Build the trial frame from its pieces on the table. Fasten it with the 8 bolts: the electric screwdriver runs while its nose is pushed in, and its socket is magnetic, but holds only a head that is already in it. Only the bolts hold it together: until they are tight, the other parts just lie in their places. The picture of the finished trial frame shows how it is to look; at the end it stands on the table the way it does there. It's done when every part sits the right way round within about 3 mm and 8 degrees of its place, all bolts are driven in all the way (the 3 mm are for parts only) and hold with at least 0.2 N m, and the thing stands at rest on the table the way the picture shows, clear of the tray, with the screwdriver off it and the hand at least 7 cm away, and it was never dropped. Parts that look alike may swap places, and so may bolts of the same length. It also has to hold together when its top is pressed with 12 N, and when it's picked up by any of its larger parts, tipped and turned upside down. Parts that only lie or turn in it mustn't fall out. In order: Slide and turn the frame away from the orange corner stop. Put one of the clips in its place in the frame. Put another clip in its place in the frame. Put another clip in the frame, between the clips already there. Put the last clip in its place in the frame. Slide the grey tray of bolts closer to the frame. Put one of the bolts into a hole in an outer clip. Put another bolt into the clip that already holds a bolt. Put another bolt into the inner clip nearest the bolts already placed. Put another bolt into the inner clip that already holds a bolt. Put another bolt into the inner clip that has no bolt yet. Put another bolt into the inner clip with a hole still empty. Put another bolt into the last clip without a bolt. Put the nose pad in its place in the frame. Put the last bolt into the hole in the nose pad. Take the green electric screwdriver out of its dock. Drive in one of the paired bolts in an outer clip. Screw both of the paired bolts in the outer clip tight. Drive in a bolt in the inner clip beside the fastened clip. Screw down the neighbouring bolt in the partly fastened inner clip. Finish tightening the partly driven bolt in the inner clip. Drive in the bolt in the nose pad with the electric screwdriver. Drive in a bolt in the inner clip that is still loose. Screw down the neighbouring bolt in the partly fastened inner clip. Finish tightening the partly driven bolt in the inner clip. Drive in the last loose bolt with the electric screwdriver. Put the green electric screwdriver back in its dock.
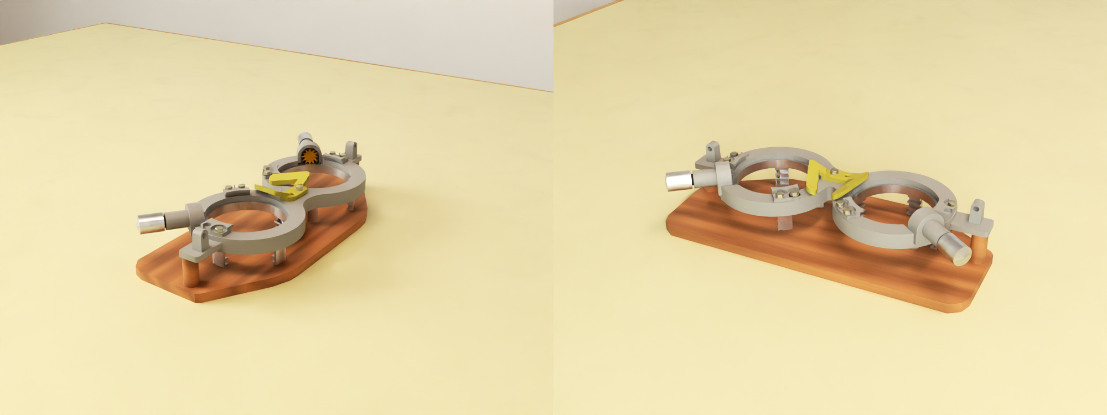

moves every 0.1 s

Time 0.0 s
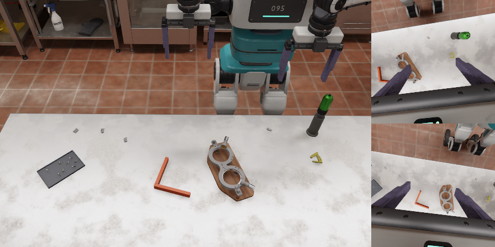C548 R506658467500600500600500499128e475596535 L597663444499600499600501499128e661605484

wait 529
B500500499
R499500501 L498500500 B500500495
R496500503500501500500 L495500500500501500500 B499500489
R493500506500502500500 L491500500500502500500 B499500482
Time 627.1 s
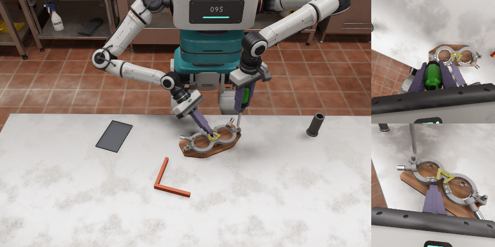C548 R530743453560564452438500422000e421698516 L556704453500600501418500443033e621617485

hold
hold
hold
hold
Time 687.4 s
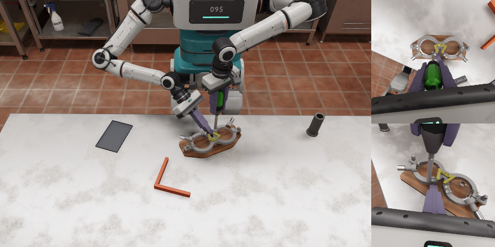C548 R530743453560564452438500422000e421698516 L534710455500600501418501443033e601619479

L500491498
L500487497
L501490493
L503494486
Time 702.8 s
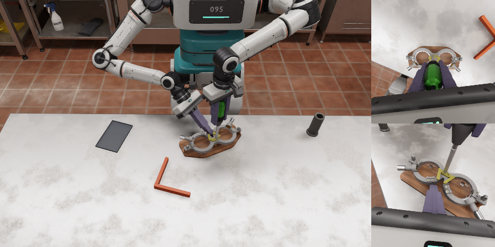C548 R530743453560564452438500422000e421698516 L534709441500600501418501443033e597624477

L500505499
hold
L500505499
L500505499
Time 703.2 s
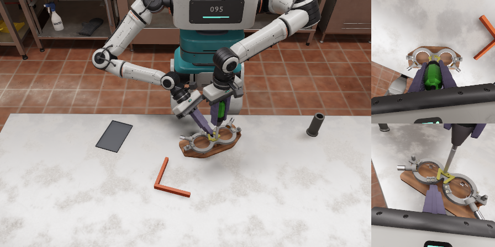C548 R530743453560564452438500422000e421698516 L534710441500600501418501443033e597624477

L500506499
hold
hold
hold
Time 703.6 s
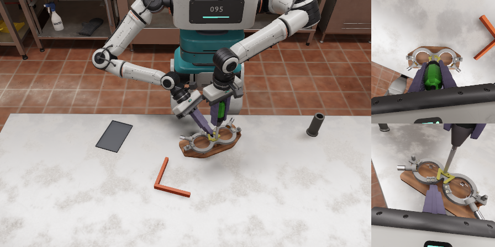C548 R530743453560564452438500422000e421698516 L534710441500600501418501443033e597624477

hold
hold
hold
hold
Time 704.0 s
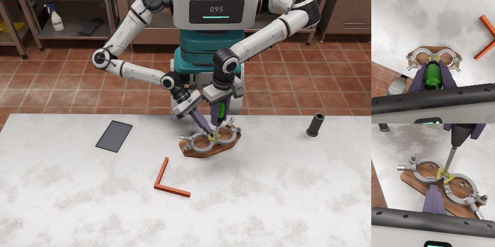C548 R530743453560564452438500422000e421698516 L534710441500600501418501443033e597624477

hold
hold
hold
hold
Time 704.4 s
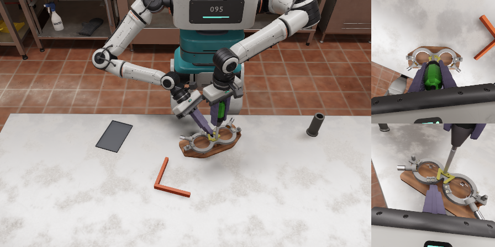C548 R530743453560564452438500422000e421698516 L534710441500600501418501443033e597624477

hold
hold
hold
hold
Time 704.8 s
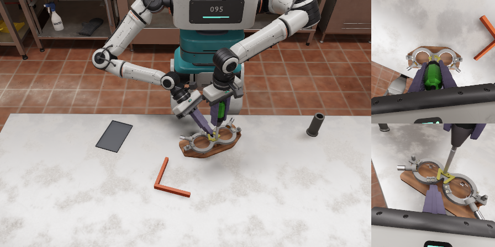C548 R530743453560564452438500422000e421698516 L534710441500600501418501443033e597624477

hold
hold
hold
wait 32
L500503499
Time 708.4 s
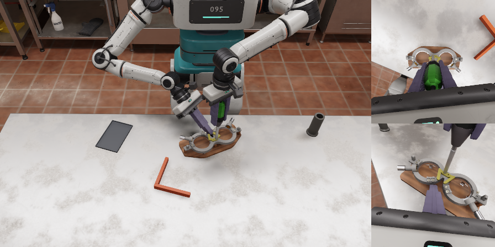C548 R530743453560564452438500422000e421698516 L534710441500600501418501443033e597624477

L500500499
L500497499
L500494499
L499491500
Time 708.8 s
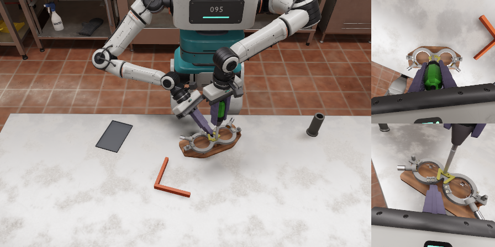C548 R530743453560564452438500422000e421698516 L534709441500600501418501443033e597623477

L498487501
L494490505
L488494509
L484496512
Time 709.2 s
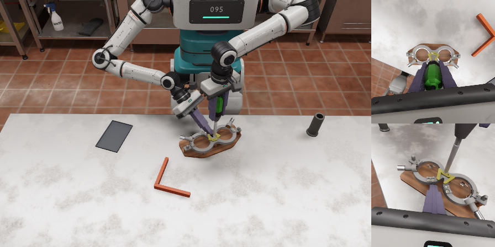C548 R530743453560564452438500422000e421698516 L531705443500600501418501443033e596621478

L482497515
L483498514
L487499510
L492499505
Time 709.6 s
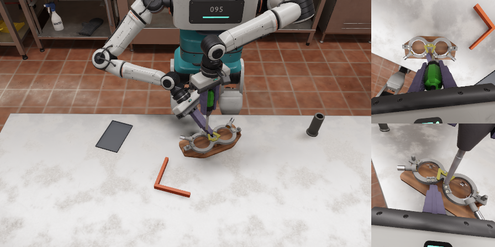C548 R530743453560564452438500422000e421698516 L524704449500600501418501443033e591620478

hold
hold
hold
hold
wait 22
